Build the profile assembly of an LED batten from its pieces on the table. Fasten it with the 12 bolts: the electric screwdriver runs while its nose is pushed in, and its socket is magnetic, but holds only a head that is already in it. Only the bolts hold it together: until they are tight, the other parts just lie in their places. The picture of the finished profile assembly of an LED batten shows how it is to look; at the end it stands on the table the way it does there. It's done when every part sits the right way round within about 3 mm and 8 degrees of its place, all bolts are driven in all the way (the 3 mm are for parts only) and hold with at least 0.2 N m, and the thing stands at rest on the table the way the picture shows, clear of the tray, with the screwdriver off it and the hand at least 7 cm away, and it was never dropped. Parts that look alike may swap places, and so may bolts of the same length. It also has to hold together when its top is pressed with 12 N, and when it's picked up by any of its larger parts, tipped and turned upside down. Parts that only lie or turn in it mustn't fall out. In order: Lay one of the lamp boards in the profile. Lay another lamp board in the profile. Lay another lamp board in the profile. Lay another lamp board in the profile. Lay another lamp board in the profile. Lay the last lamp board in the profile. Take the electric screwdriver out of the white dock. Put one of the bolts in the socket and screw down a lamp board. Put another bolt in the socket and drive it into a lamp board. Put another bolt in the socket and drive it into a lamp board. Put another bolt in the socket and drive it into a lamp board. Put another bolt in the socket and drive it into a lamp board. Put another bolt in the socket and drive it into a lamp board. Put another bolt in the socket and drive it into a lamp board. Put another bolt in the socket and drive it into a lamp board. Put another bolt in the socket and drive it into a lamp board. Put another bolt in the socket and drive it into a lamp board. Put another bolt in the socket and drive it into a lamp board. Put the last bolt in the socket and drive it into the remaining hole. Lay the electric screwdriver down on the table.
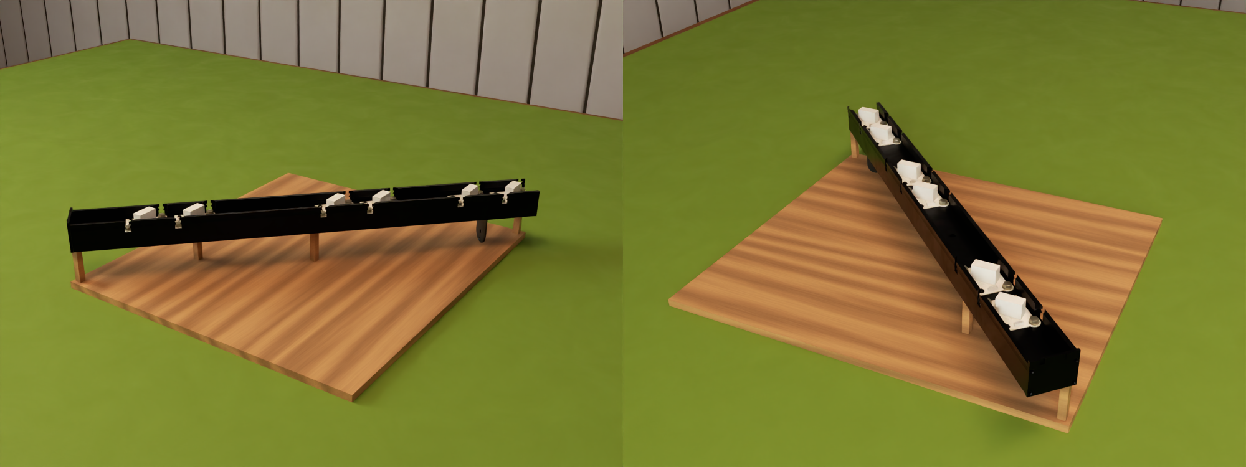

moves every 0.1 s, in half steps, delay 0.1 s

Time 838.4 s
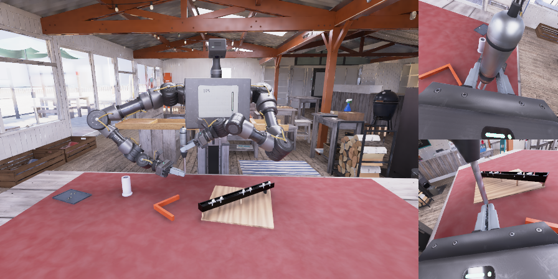C514 R468611517594524477476500403003e361546536 L465579517412548498498500600036e580575509

hold
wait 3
R503498500499500496500
R503494500497498484500
R504490499494498473500
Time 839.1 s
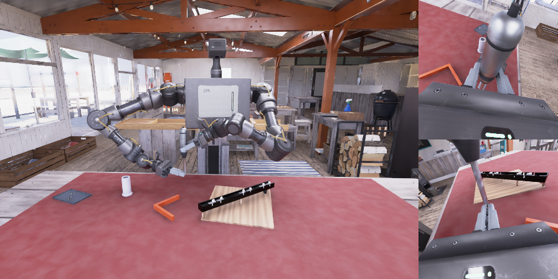C514 R468611517595520477477500403003e361548536 L465579517412548498498500600036e580575509

R504488499492500467500 L500498500
R503486500492502470500
R501486501495500480500
R501488501
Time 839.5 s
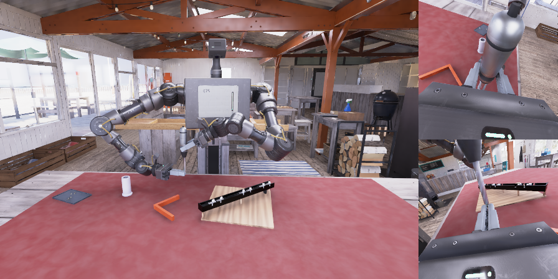C514 R468610517597501477477500403003e364554536 L465578517412548498498500600036e580575509

hold
L501504501
R501504501499500499500
R501506501
